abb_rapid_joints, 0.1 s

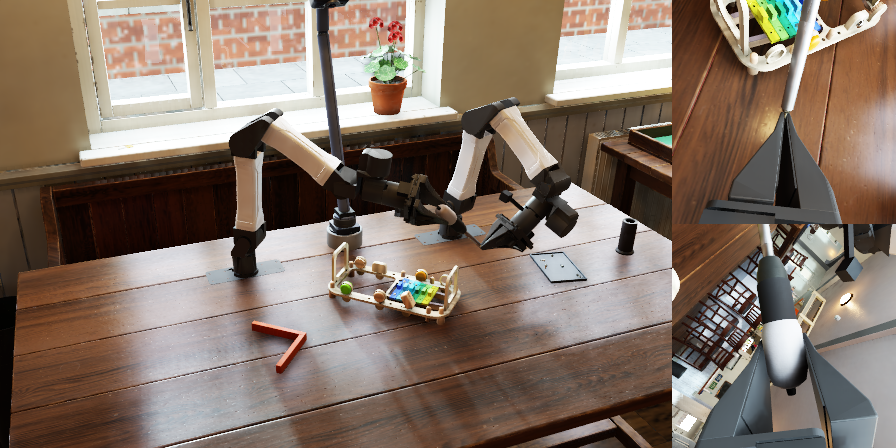R joints 53 3 121 -26 89 39, 345 122 218, 59 80 -13, -57 53 63, 34. L joints -21 13 116 73 45 66, 327 245 107, 1 -75 -66, -99 -8 8, 2. Camera 1708 -642 952, -84 30 -44, 34 94 -1
T_ROB_R: MoveAbsJ [52.6,2.8,120.7,-26.1,89.3,39.1], vmax, fine, tool0;
T_ROB_R: g_MoveTo 34.0;
T_ROB_L: MoveAbsJ [-21.4,12.7,116.3,72.7,45.1,66.4], vmax, fine, tool0;
T_ROB_L: g_MoveTo 1.9;

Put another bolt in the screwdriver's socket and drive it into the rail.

T_ROB_R: MoveAbsJ [52.6,2.9,120.7,-26.2,89.3,39.1], vmax, fine, tool0;
T_ROB_R: g_MoveTo 24.0;
T_ROB_L: MoveAbsJ [-21.4,12.5,116.7,72.1,44.9,66.7], vmax, fine, tool0;
T_ROB_L: g_MoveTo 0.0;
